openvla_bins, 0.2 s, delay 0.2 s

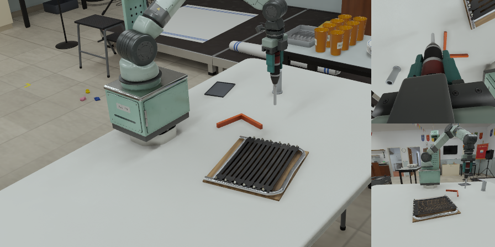R 337 -213 1928, 8 88 47, -73 37 -57, 37. Camera 1006, -8 -88 -47

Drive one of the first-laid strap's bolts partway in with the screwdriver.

116 140 115 131 165 150 1
